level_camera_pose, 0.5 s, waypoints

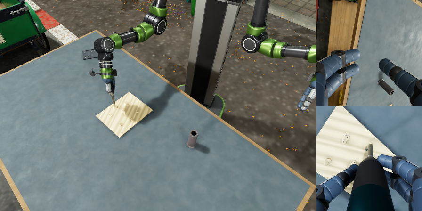R -247 850 787, 0 100 -2, -6 2 100, 21, tips 0 -20 145, 12 19 146, -12 17 146. L 611 735 583, -31 84 -45, -50 -55 -67, 26, tips 0 22 146, 12 -21 147, -12 -21 147. Base. Camera 992, 0 78 63, 100 0 0
R438712447500600498494502600021t500500500i500500500m500500500 L653684396469584455450445433026t500500500i500500500m500500500 B500500500

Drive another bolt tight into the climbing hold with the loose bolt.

R438713447500600499494501600006t500521492i500483493m500481491 Li500501500
